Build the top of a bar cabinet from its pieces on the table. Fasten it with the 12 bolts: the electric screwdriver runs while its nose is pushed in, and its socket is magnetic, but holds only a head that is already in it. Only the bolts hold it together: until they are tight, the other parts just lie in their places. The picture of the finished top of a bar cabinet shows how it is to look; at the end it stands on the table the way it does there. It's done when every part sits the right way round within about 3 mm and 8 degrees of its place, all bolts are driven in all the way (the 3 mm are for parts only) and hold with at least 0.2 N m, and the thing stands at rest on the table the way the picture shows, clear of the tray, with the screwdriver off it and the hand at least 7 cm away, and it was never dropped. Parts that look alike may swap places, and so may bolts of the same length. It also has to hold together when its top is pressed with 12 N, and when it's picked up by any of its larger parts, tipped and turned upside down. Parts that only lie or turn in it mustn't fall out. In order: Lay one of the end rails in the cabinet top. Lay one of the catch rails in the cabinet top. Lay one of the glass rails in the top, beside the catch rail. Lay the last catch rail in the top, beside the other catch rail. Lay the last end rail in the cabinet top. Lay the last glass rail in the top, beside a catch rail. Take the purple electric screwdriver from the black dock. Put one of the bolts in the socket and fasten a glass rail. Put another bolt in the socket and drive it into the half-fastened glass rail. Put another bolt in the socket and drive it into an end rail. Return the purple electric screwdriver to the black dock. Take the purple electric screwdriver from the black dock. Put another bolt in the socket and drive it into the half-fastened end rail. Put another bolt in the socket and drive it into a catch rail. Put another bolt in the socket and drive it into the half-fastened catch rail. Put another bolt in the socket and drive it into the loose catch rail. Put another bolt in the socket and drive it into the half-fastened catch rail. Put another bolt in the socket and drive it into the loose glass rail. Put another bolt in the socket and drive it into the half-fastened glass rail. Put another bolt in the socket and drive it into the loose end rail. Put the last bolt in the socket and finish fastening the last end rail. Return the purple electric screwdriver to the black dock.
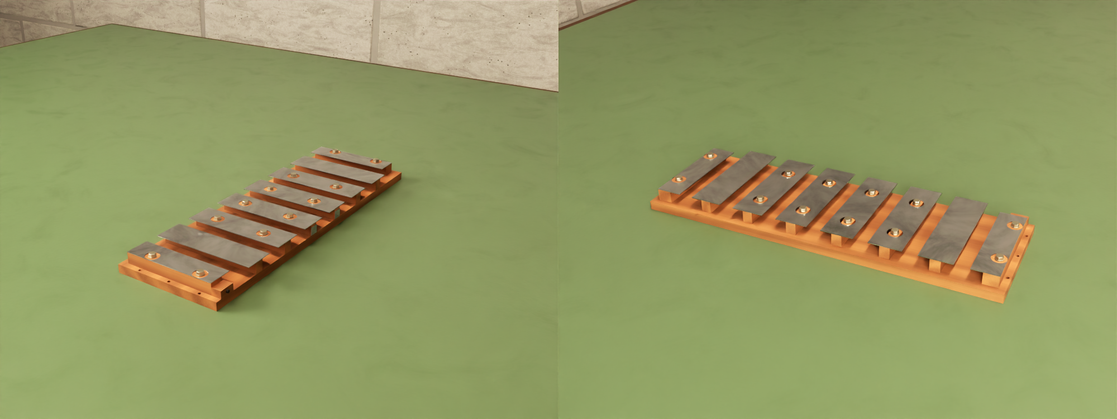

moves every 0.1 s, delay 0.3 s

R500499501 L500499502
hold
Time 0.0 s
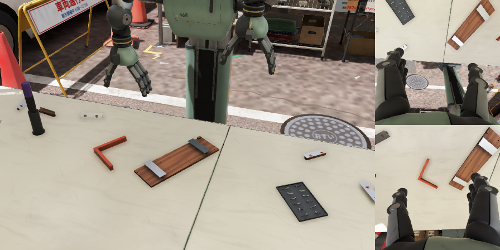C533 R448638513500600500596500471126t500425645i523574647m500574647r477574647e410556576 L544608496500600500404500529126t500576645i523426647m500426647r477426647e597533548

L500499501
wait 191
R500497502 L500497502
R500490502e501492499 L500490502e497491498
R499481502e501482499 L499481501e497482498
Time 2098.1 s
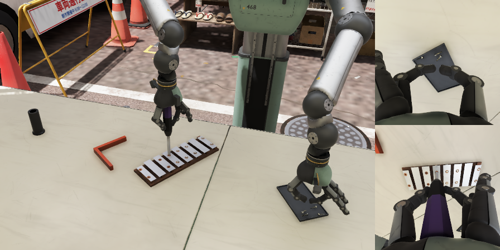C533 R483664496500600504576497566022t500479644i523587642m500518645r477578645e459557555 L588690434501600493404503529005t500512629i523398629m500489631r477398629e618583500

R500503503
R500504503
hold
hold
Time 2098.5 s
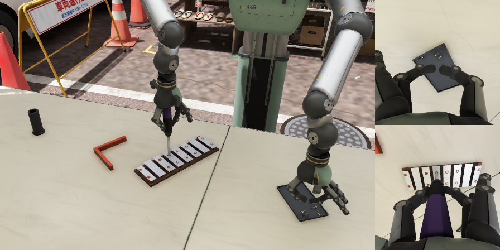C533 R483665497500600504576497566021t500479644i523587642m500518645r477578645e459558556 L588690434501600494404503529005t500512629i523398629m500489631r477398629e618583500

R500503502
R500504502
hold
hold
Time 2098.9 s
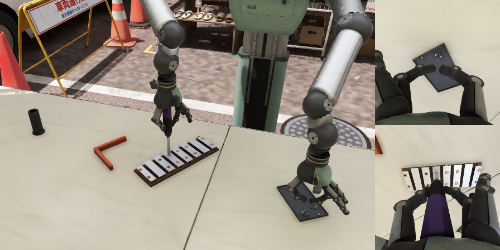C533 R483665497500600504576498566021t500479644i523587642m500518645r477578645e459558556 L588690434501600494404503529005t500512629i523398629m500489631r477398629e618583500

R501504502
hold
hold
hold
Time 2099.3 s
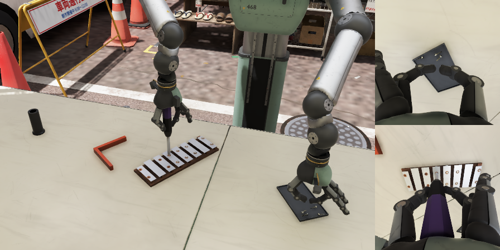C533 R483665497500600504576498565021t500479644i523587642m500518645r477578645e459558555 L588690434501600494404503529005t500512629i523398629m500489631r477398629e618583500

R500504502
hold
R500504502
hold
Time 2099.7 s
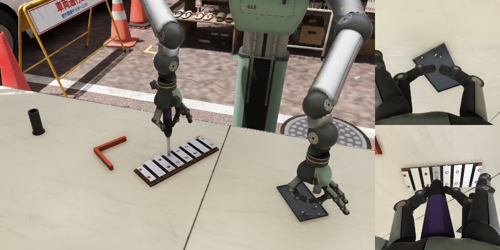C533 R483665497500600504576498566021t500479644i523587642m500518645r477578645e459558555 L588690434501600494404503529005t500512629i523398629m500489631r477398629e618583500

hold
R500504502
hold
hold
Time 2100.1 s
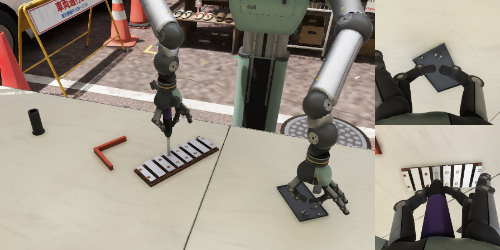C533 R483666497500600504576498566021t500479644i523587642m500518645r477578645e459558555 L588690434501600494404503529005t500512629i523398629m500489631r477398629e618583500

hold
hold
Re488551506
R500504502
